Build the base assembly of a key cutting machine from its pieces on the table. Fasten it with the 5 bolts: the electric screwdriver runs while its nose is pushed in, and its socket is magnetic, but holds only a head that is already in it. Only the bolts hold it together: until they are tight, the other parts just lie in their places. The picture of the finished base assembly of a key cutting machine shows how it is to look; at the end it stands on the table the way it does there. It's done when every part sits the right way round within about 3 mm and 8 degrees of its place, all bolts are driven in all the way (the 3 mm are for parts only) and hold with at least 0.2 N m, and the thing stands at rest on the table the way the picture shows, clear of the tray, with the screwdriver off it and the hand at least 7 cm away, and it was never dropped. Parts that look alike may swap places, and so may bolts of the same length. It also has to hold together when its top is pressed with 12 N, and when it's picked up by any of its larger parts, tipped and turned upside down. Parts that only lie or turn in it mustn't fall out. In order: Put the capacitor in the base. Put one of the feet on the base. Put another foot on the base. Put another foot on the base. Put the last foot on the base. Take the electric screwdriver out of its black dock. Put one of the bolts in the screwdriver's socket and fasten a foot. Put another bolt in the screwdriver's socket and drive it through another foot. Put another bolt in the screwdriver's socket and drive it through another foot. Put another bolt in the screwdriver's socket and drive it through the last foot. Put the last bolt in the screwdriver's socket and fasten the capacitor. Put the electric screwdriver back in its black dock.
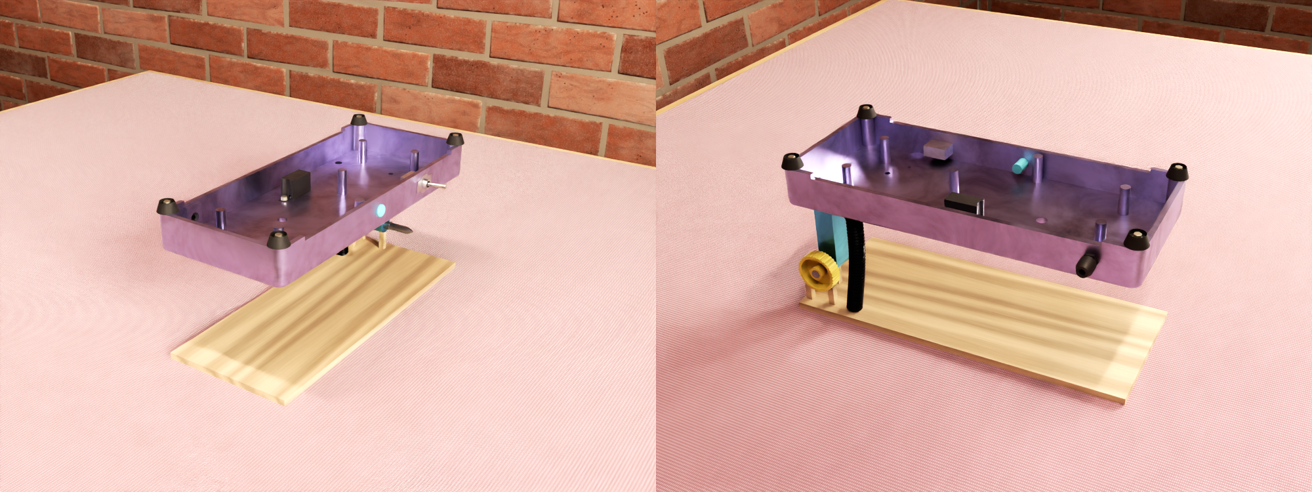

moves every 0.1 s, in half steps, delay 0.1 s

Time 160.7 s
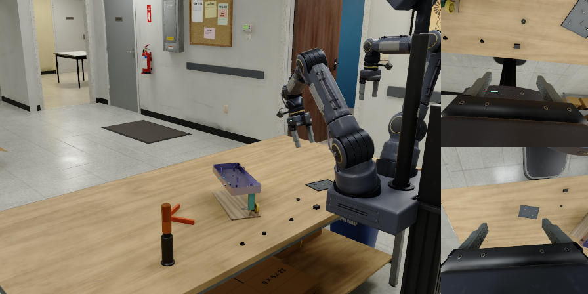C516 R672586751500600500427500431110e710522682 L594631698528592473571499570085e583538646

L524582480480498479500
L526584481480498479484
L525582482480498479500
L524582484479498477497
L524582484479500477500
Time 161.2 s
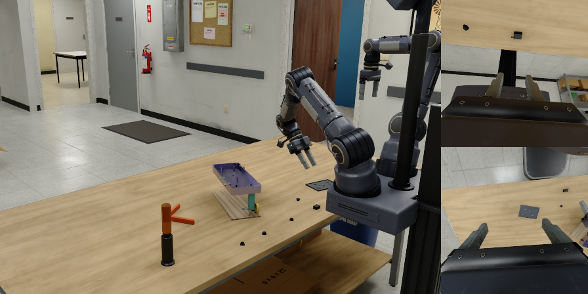C516 R672586751500600500427500431110e710522682 L601654694546577457570498572044e576557660

L523582481478500479500
L523580481478498479500
L520578482479498480500
L516572486486500484500
L510560492492500490500
